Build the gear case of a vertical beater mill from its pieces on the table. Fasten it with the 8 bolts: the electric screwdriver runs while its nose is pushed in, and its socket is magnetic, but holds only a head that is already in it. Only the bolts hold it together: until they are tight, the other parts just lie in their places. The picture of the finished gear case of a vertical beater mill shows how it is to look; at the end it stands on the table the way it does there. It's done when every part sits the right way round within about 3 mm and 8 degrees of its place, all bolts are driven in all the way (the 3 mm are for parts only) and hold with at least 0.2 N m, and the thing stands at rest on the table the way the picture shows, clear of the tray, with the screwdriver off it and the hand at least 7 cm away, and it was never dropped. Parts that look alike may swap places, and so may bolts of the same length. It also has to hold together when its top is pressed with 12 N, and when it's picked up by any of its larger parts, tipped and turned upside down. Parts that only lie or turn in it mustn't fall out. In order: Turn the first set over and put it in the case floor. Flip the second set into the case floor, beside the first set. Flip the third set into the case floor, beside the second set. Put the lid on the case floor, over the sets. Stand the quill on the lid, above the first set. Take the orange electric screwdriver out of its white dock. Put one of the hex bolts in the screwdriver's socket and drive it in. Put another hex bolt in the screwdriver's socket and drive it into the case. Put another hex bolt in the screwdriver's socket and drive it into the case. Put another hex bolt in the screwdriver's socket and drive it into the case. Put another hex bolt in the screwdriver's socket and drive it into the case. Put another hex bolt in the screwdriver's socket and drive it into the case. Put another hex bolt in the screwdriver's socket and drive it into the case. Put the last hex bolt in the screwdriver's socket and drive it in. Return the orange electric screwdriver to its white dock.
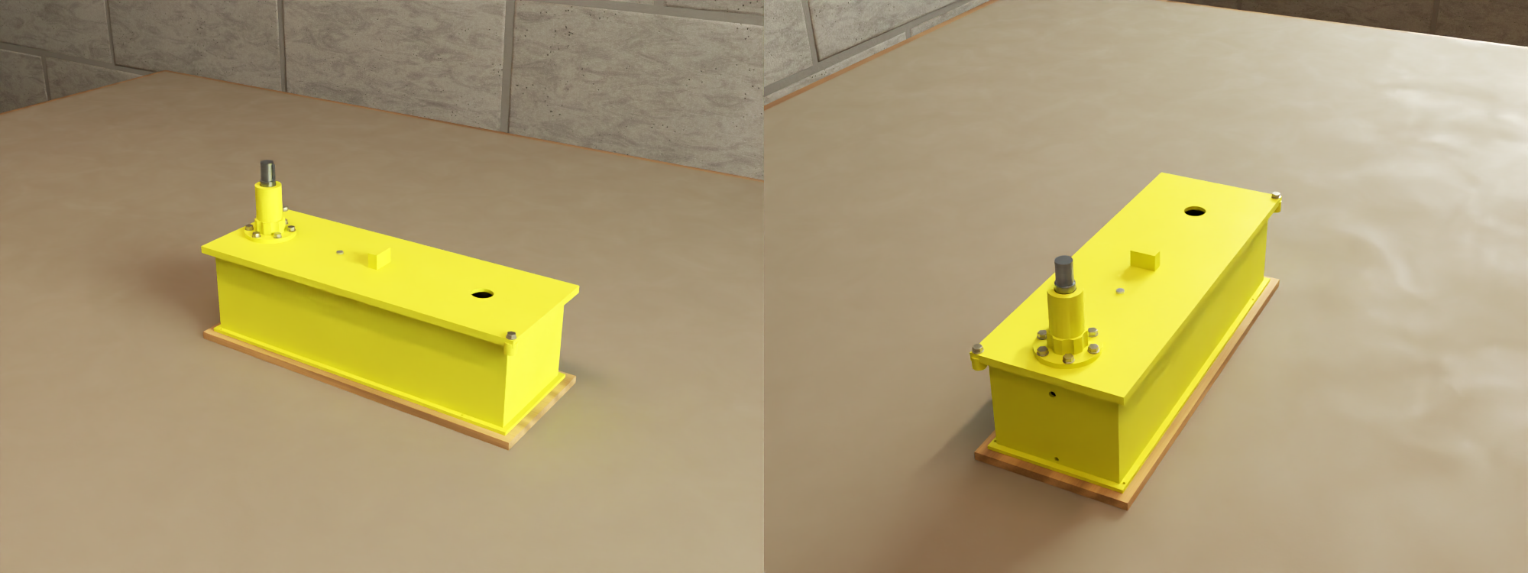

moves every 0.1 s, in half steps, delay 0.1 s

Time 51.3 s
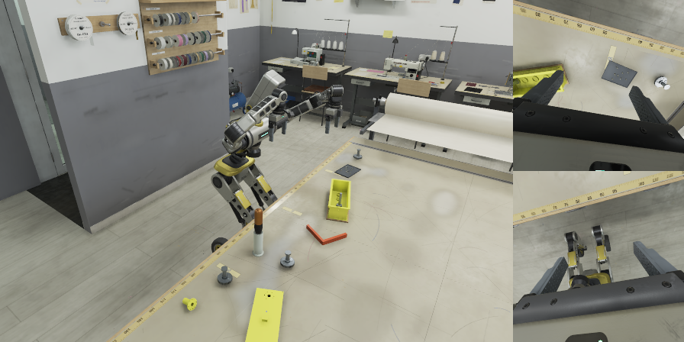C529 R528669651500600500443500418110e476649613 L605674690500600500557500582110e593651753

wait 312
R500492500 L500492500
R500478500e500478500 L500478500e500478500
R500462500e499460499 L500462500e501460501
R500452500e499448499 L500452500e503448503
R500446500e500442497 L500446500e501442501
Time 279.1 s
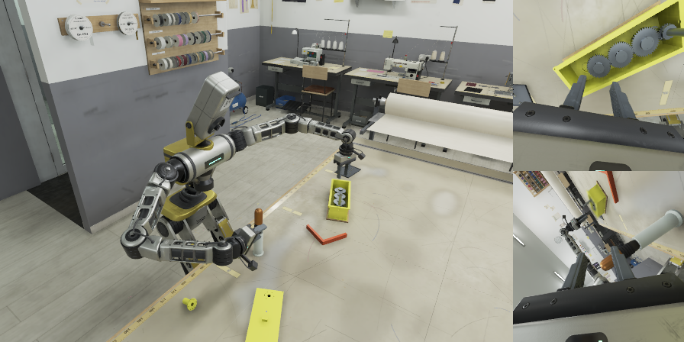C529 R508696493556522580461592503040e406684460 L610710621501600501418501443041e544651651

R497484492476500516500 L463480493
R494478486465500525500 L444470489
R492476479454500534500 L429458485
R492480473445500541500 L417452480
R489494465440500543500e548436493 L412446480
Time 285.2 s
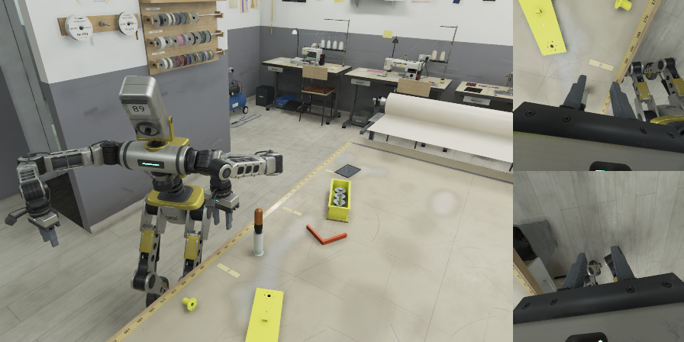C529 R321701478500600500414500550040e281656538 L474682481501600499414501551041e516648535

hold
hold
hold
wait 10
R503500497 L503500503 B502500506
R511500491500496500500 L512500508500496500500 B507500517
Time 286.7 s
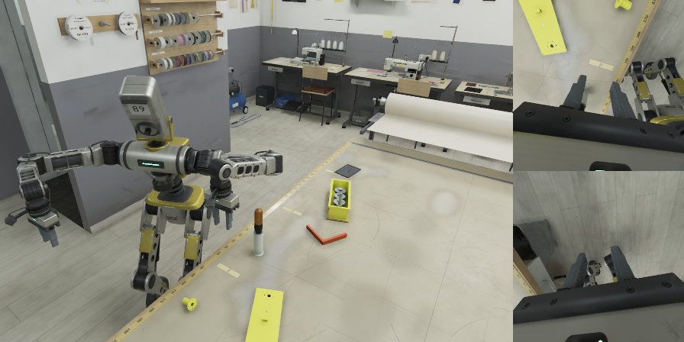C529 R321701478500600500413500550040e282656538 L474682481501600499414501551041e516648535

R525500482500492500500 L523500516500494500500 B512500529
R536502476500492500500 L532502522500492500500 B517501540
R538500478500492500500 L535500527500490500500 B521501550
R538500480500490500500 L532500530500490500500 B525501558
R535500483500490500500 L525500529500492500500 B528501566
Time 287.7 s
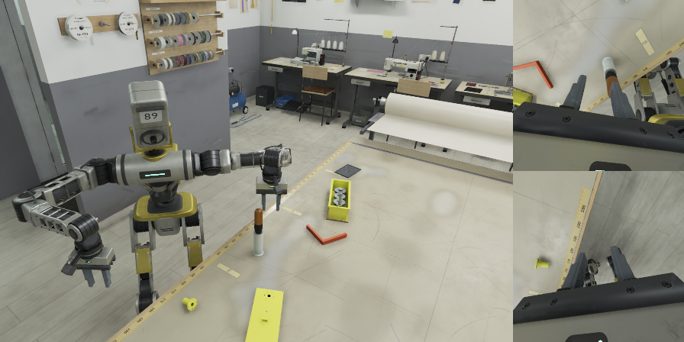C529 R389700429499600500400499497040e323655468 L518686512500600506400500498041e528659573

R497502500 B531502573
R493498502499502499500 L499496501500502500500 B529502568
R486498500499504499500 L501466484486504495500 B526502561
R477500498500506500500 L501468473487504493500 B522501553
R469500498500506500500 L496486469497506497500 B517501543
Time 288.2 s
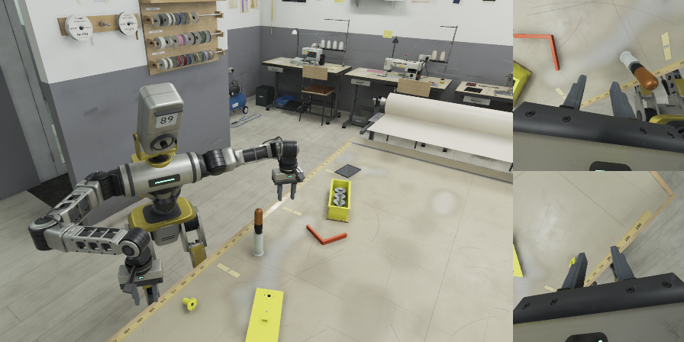C529 R427701416500600500404500473040e355655437 L532682528501600500403501474041e526658591

R463500495500508500500 L495502465501508501500 B513500532
R460500493500510500500 L493500461500510500500 B509500521
R456500491500510500500 L492500456499510499500
R455500493500510500500 L493500455500510500500
R462498494500508500500 L495500465500508500500
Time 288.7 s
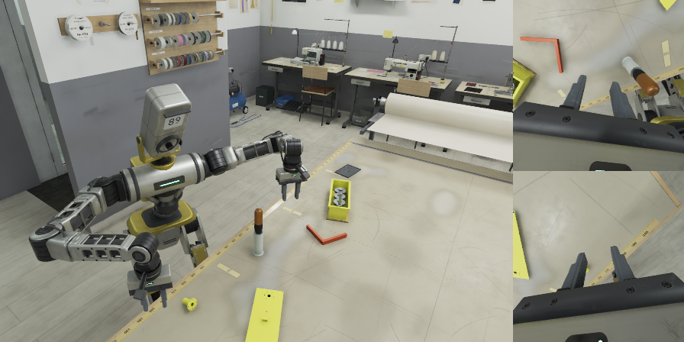C529 R430701412499600500404499473040e362656427 L535682524501600500404501474041e526652592

R477500498 L497500477
R492500500500502500500
L500498497
L500498500500502500500
hold
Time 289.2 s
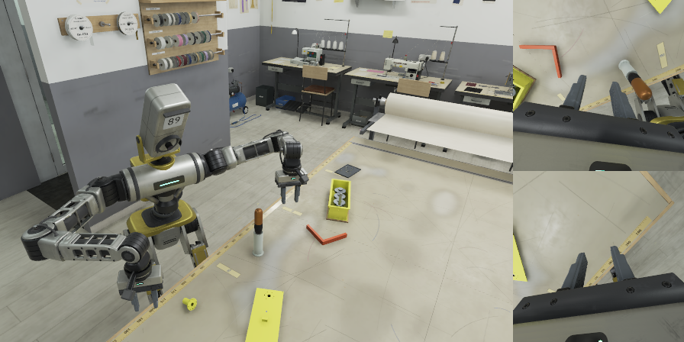C529 R426701412500600500403500476040e356656428 L534682520501600500403501477041e528648588

L500500500
R499500499
R500500500
hold
hold
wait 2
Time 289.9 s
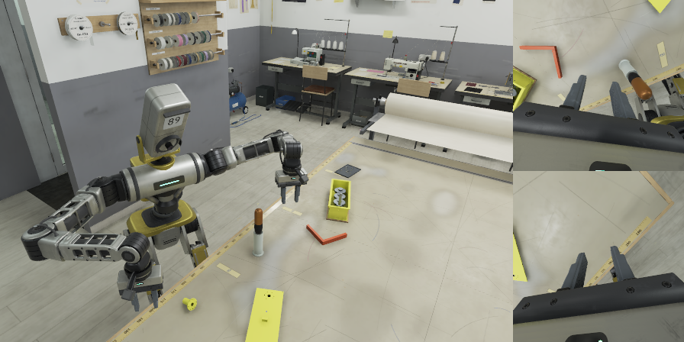C529 R426701412500600500403499476040e356656428 L534682520501600501403501477041e528648588

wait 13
L500500500500500500503
L498502496500498500500
L495508487500494500494
L492516471500488500500
L489524454500480500495
L483532437500474500500
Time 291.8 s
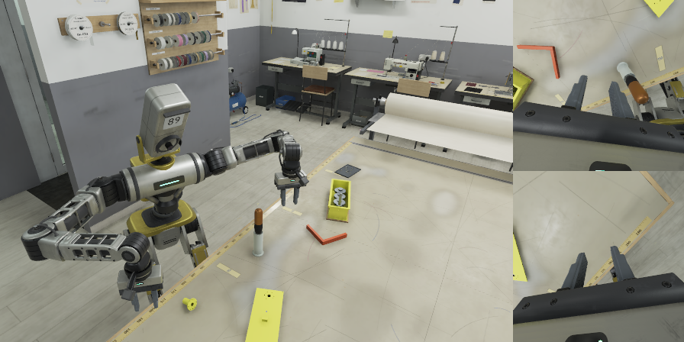C529 R426701412500600499403499476040e356656428 L533684515501600501404501471034e529646584

L479540426500468500497
L478542419500466500500
L476544417499464501497
L475544416497464500500
L476542414499464499500e495484415
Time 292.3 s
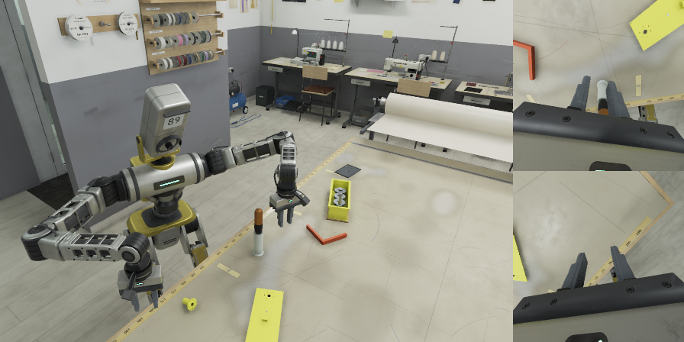C529 R426701412500600499403499476040e356656428 L528694497501600501416501446028e530641568

L478544416499464499500
L476546417497464500500
L476548417499464501500
L478544416500466500503
L478542416499466499500
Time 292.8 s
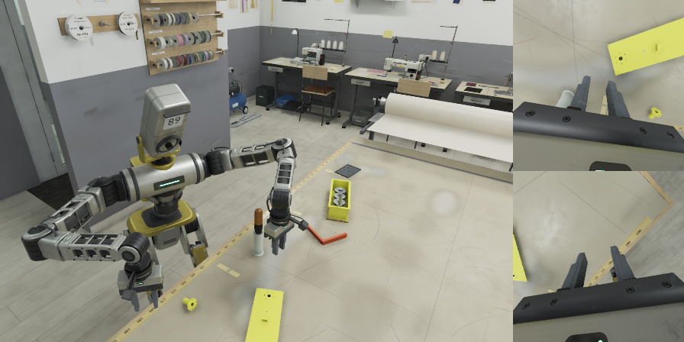C529 R426701412500600499403499476040e356656428 L521707472500600501440501420028e527641540

L478542416499464499495
L476544417497464500500
L476546417497464500500
L478546421499466499500
L479544428500470500500
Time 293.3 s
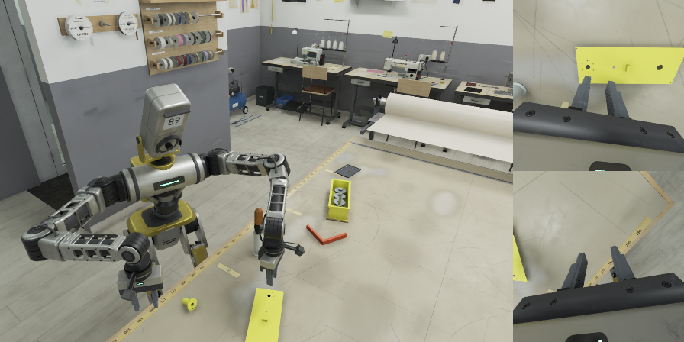C529 R426701412500600499403499476040e356656428 L516718452500600501467501406026e520647522

L483542443500476500500
L489538459499482499500
L495528476499490499500
L497518489
L498510496499498501500
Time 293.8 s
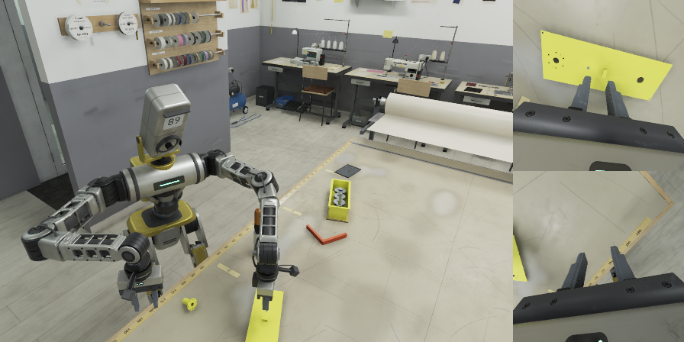C529 R426701412500600499403499476040e356656428 L512729438500600501486501401026e509656508

hold
hold
hold
hold
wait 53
L500504500
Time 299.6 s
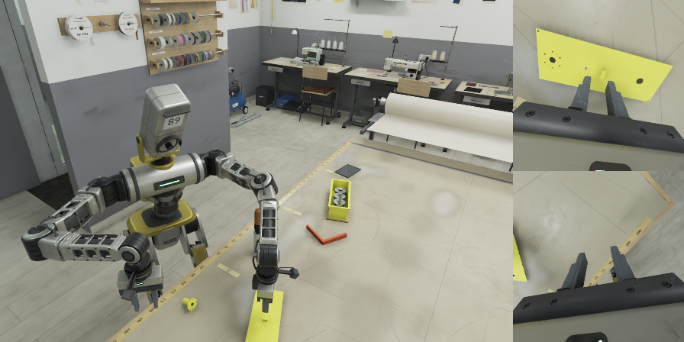C529 R426701412500600500403499476040e356656428 L512730438500600500487500401026e509657507

L500512497
L500522494499502499500
L497534492
L497542492501502499500
L497542492
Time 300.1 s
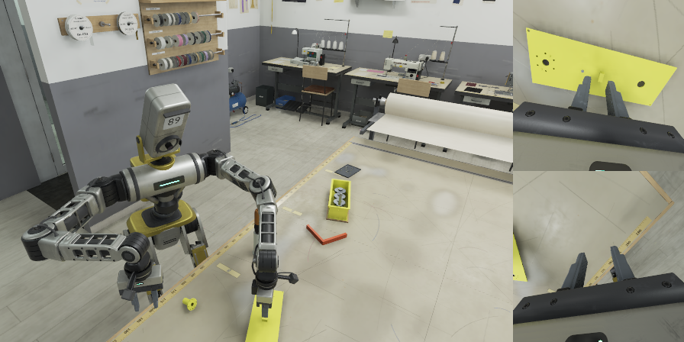C529 R426701412500600499403499476040e356656428 L512736436500600500486500401026e508660506

L497536494500502500500
L500526497
L500518500
L500512500
L500508500
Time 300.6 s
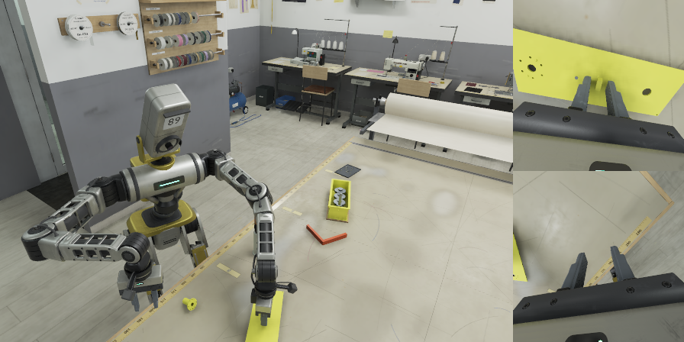C529 R426701412500600500403499476040e356656428 L511743435500600500485500401026e505666504

hold
hold
L500502500500500500474
hold
hold
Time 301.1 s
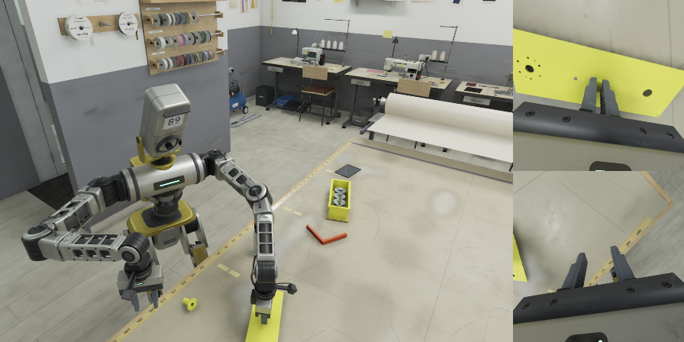C529 R426701412500600500403499476040e356656428 L511744435500600500485500401007e505666504

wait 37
R500496500 L500498500
R500486500 L500490500
R501468501 L500474503
R501448501 L499452507
R500436503 L493428513e520444516
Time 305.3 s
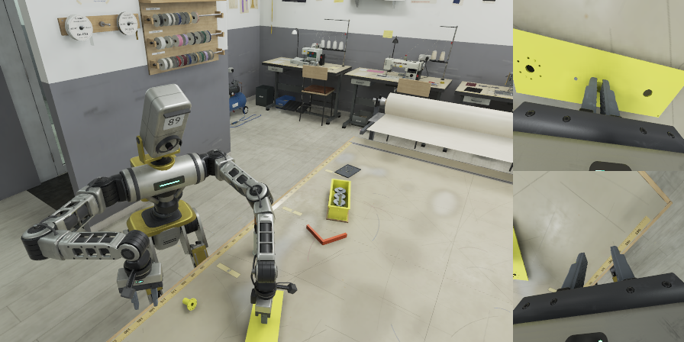C529 R426698412500600500403500476040e356655428 L511743435500600500485500401008e506665504

R499434501 L488416522
R497442500 L487410532
R497462500 L487412537
R500478500 L486408539
R500490500 L484408540
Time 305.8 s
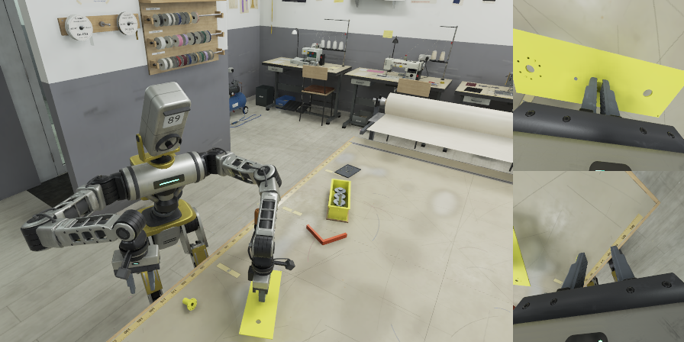C529 R426683412500600500403500476040e358648428 L509722442501600500485500401008e513649512

L484406543e513440542
Re499494504 L483406544
L481406543
L483404539
L485408536
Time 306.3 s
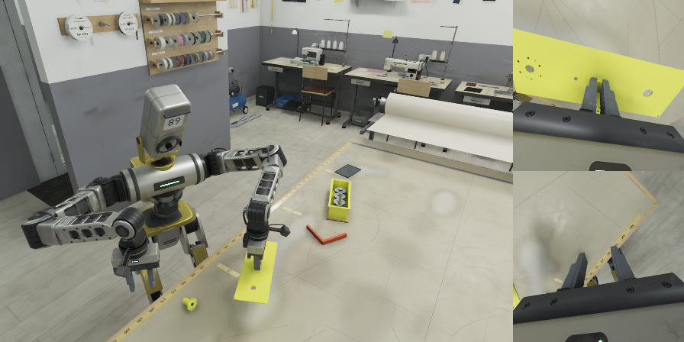C529 R426681412500600499403499476040e358647429 L504698453501600500485500401008e517635524

L488420530e498460528
L491440524
L492460517
L496478510
L499488504
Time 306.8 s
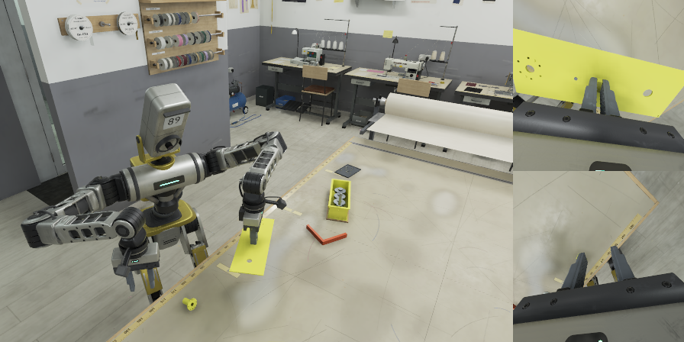C529 R426681412500600500403499476040e358646429 L501681461501600500485500401008e517626531

hold
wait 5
R500500500 B499500502
R504500501 L502496504 B498500506
R511500502500498500500 L507496510501498499500 B497500512
R519500504500496500500 L512494514501496499500 B495500517
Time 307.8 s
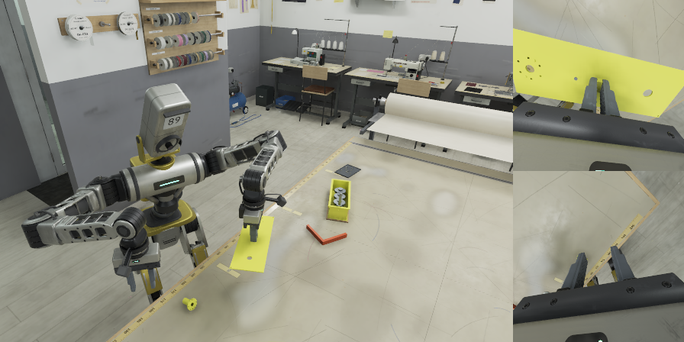C529 R428681413500600500403500475040e361646428 L502680463501600500486500401008e517626535

R520500505500494500500 L512494517501494501500 B493500521
R517500505 L510496518 B492500525
R517498505500496500500 L510496515501496499500 B491500530
R520500505500496500500 L510496515501496499500 B490499535
R519500507500496500500 L509494517500496500500 B488499539
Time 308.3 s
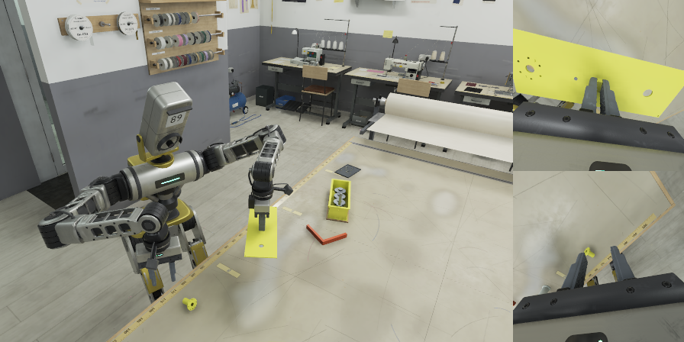C529 R441681419499600500407499463040e372646428 L509680478501600500498500400008e517626549

R516500507499496499500 L509496517500496500500 B487500543
R514498508499496499500 L509496517 B486500547
R516498509500496500500 L508496515503496500500 B485499551
R514500508500496500500 L505494515503496500500 B483499555
R513500507500496500500 L503494517500496500500 B482499558
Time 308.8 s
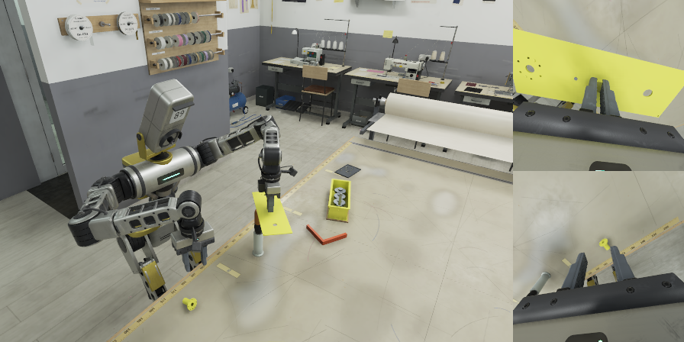C529 R461681435500600500416500445040e391645431 L516680506501600500519500402008e510627578

R514498511500496500500 L503496517500496500500 B481499562
R513498510500496500500 L503496514 B480499565
R512500508 L502496516503498500500 B480499569
R510500510499498499500 L500494514501496501500 B479498572
R509500511499496499500 L502496513 B478498574
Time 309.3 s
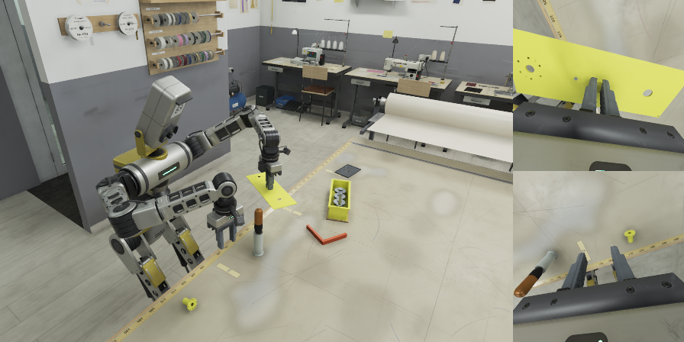C529 R481681461499600500434499425040e415645441 L515679545501600501544500410008e492627613

R506500508 L499496510500498500500 B477498576
R506498508500498500500 L498496511501498499500 B476499578
R505500510500498500500 L498496511 B475499581
R503500508 L498494511501498501500 B475498583
R502500507500498500500 L496494507 B475498584
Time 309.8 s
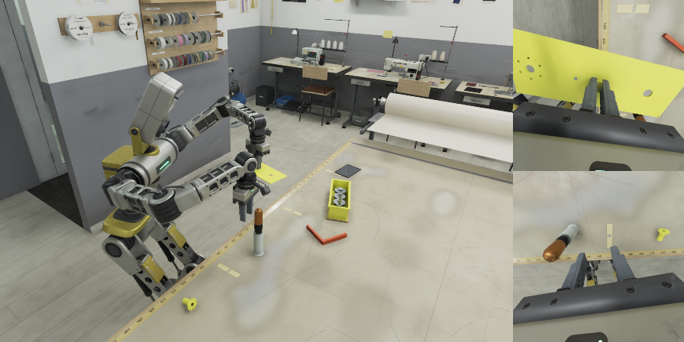C529 R495682503500600499464499407040e441645464 L498680593500600501572500431008e450628653

R502498504 L497494503500498500500 B475498585
R502498504 L497496503 B474498586
R500498506501498499500 L496496504501498501500 B474498587
R500500503 L497494503 B473498587
L499494501 B473498587
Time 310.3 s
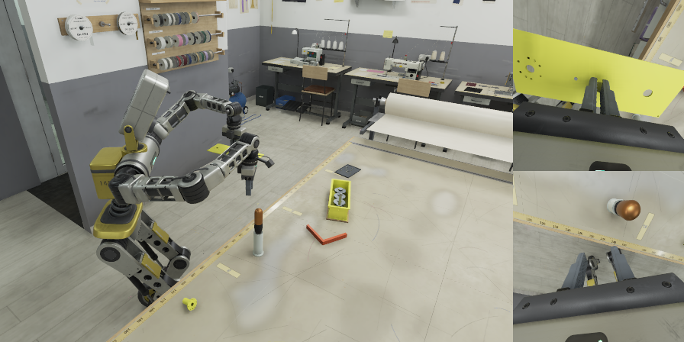C529 R494681546500600500497500400040e454645491 L467680632500600501591500459008e401628672

R500500500 B474498588
L497496500 B474497588
L499496499 B474497587
L500496497 B474498585
R498498496 L501494496 B475499584
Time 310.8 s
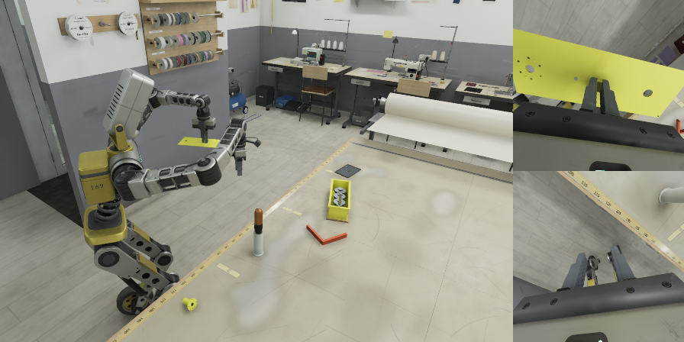C529 R480682581500600500527500404040e459645515 L429680655500600501599500487008e360628675

R500500494 L503496497 B475498583
R501500493500502500500 L503496497 B475498582
R503500494 L504496496501502501500 B476498580
R503500494 L506494497 B477498578
R504500493500502500500 L508496497500502500500 B477498576
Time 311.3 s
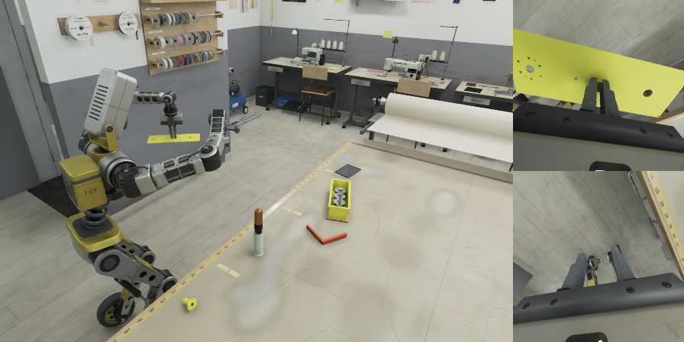C529 R456681611500600500554499416040e456645541 L385679667499600501598500518008e313628665

R504500490 L508496494 B478499573
R504498490501502499500 L508496494500502500500 B479499570
R507500490 L511496497499504501500 B480499567
R510500490500504500500 L513496498e514492497 B480499564
R510500490 L513494495 B482499561
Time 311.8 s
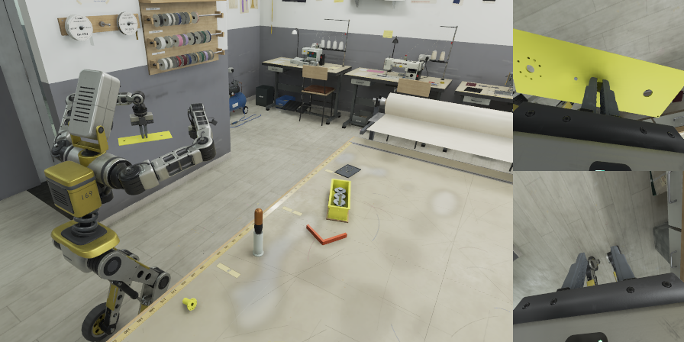C529 R429682629501600500574499433040e448645562 L347680665500600500591500542008e278627645

R511498488500502500500 L511494497501502501500 B483499558
R512500490500502500500 L514496500501504501500 B484499554
R512500490500504500500 L517496499499504501500 B485499550
R512500487500504500500 L517496499499504501500 B486500545
R514500488501504501500 L517496499500504500500 B487500541
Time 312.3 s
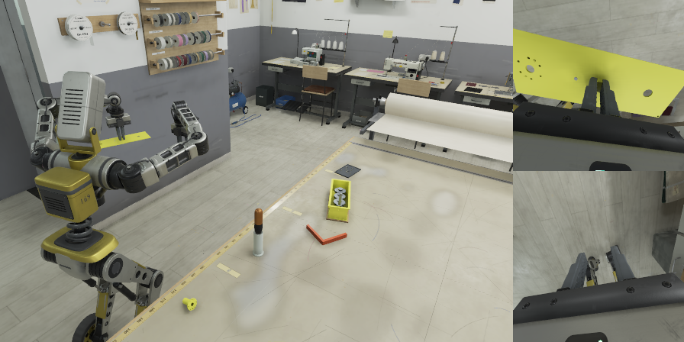C529 R408681637501600500585499447040e439646575 L320679657499600500582500558008e257626623

R515500490501504501500 L517496499500504500500 B489500537
R515500490500504500500 L517494499 B490499533
R518500490500504500500 L518496501499504501500 B492500528
R517500488500504500500 L518496501 B493500524
R515498490500504500500 L517496502500504500500 B494500519
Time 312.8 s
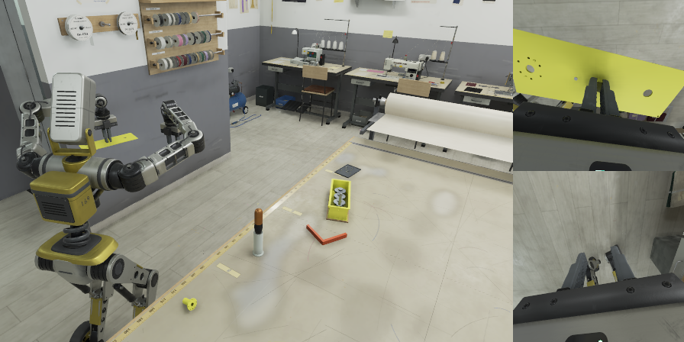C529 R395682639501600500590500456040e434646581 L306679650499600500575500566008e247626607

R517500491500504500500 L517496502500504500500 B495500515
R518500490500504500500 L521496501499506501500 B497500510
R518500490500504500500 L520496502
R519500488500504500500 L520496502500504500500 B502500499
R521500487500506500500 L523496502501506501500 B506500492
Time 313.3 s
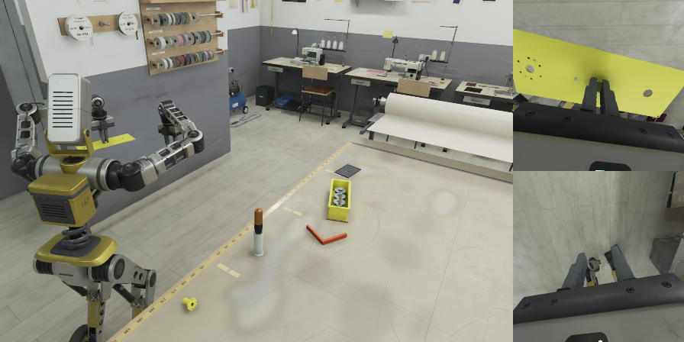C529 R394682637501600500590499457040e435647581 L305679648500600500575501566008e248626605

R522500485500506500500 L524496504500506503500 B512500485
R524500484499506501500 L528496505499506501500 B519499477
R525500482499506501500 L530496503500506500500 B526499469
R525500482500508500500 L531498502500506500500 B531499462
R523500481500508500500 L527498501499508501500 B537499455
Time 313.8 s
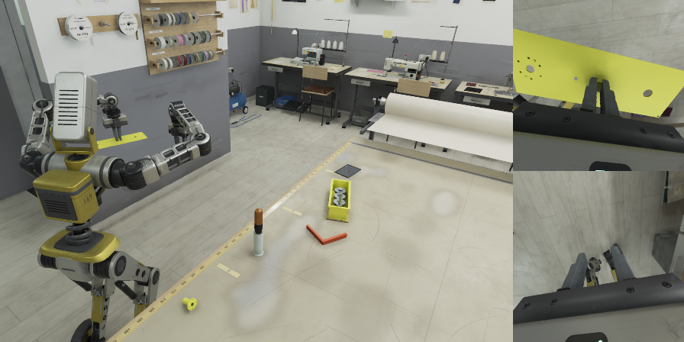C529 R412681636500600500583500444040e447648575 L325679659500600501583500555008e265626625

R521500481500506500500 L525496499499506501500 B542498449
R519502482500506500500 L525496499500506500500 B547498443
R518502481500506500500 L524496498500506500500 B551497438
R515500481500506500500 L521496495500506500500 B555496432
R512500481 L521496495500504500500 B559496428
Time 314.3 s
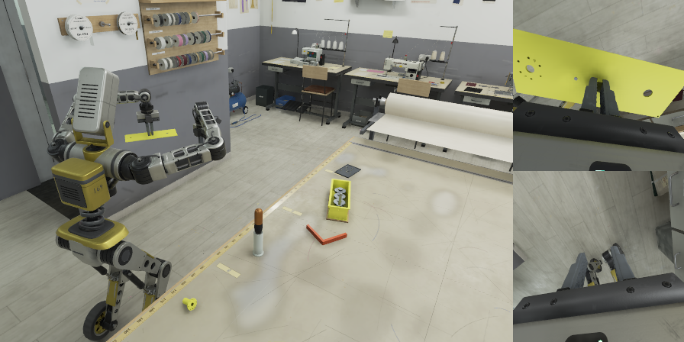C529 R443681634501600500565500424040e463649566 L365679679500600500595500531008e301627661

R511500483499504501500 L520496494501504501500 B562496424
R508500486499504501500 L514496494500504503500 B564495421
R505500486500504500500 L511496494 B566495419
R504500487 L510496493500502500500 B568495417
R503500491500502500500 L507496496 B569495416
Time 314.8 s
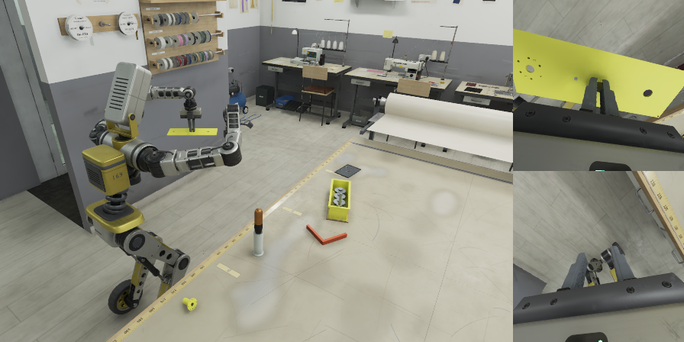C529 R480682624500600500537500407040e479649554 L422680692499600500600501498008e356627694

R501500493 L503496497500502500500 B569495416
B568495417
B567494418
R500500500 B565495420
R500500503 L497494500 B563495422
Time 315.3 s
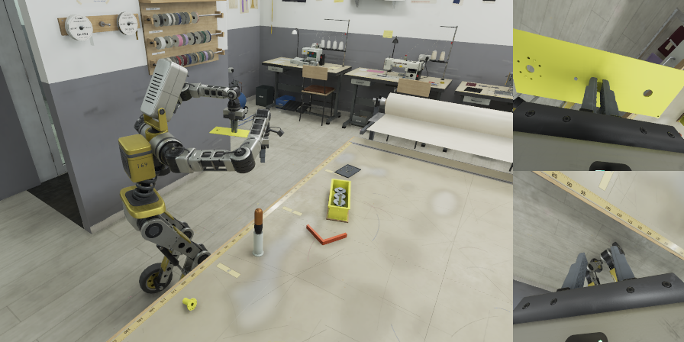C529 R514681606500600500505500400040e492650540 L480680689500600500594500466008e418627712

R500500508500498500500 L495494506501498501500 B561496425
R500498511 L492494509500496500500 B558496429
R502500513500496500500 L492496512500496500500 B553497434
R502498516499496499500 L490496513500496500500 B549497440
R503498517499496499500 L489494514501496501500 B545498446
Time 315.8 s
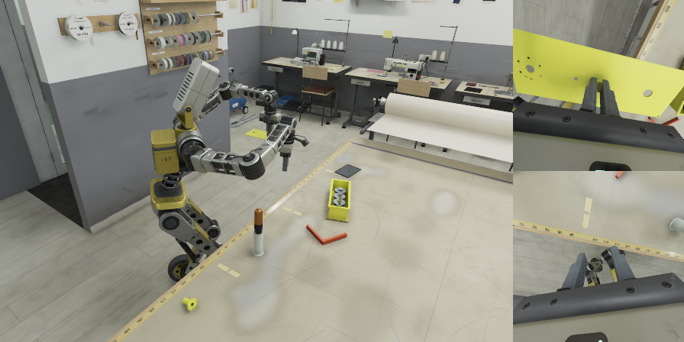C529 R537682587500600500483500402040e498649530 L522680676500600500584500446008e461627714

R506500520500494500500 L491494519501494501500 B540498451
R508500521500494500500e510490515 L489496520 B534499458
R508498521500494500500 L488496519500496500500 B528499465
R508498524500494500500 L488494524500494500500 B523500472
R509500525500494500500 L489496526501492501500 B517500479
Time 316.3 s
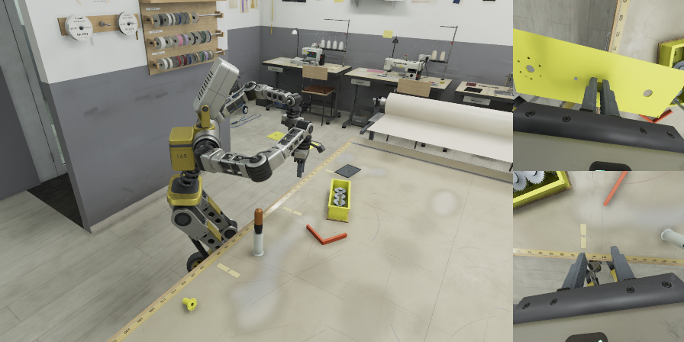C529 R552681575500600499470499404040e505647524 L549679665500600500576500436008e494626712

R511498527501494499500 L491496527501492501500 B510500487
R509498528501494499500 L488496527500494500500
R509498528500492500500 L488494527500494500500 B501500499
R508498524 L491494521501494501500 B501500499
L496496510 B503500497
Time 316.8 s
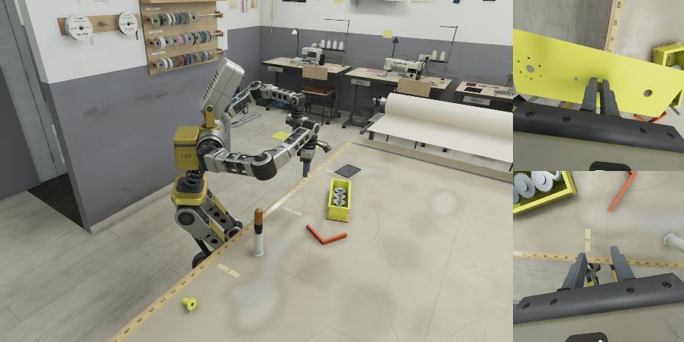C529 R557681578500600500473500404040e510647528 L552679668500600500578500438008e499626717

B504500496
R498500496 L500494497 B505500495
R498500496 L501494496500502500500 B505500494
R497500494 L500496494 B506500492
R497500494 L500496494 B507500491
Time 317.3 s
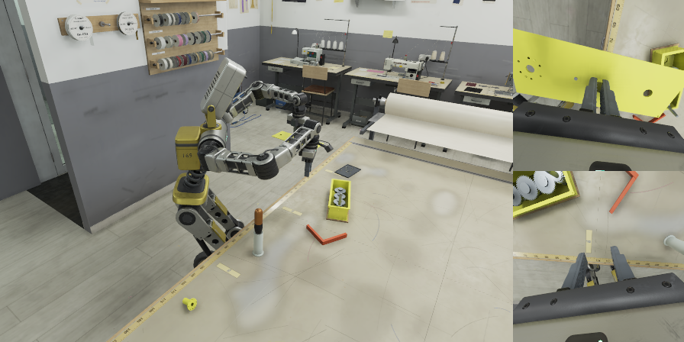C529 R559682577500600500471500404040e511647527 L555679666500600501578500437008e502626716

R498500496500502500500 L501496496 B508500491
R497500497 B508500490
R497500497 L500496497 B509500489
R497498497 L498496496500502500500 B509500489
R500500497 B510500488
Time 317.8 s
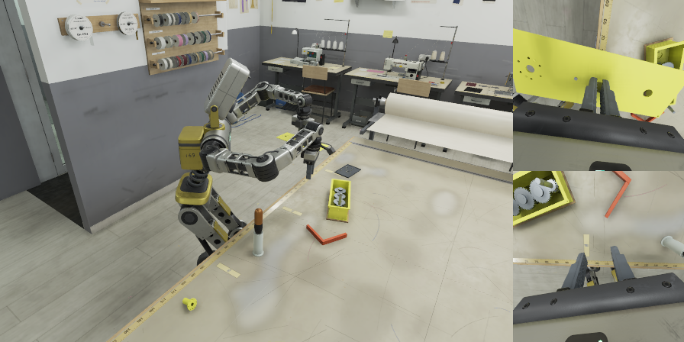C529 R561682571500600500467500406040e510647524 L561679661500600500575500434008e510626713

R500500497 L499496499 B510500488
R498500496 L500496497 B511500487
B511500487
L500496497 B511500487
R499498499 B510500487
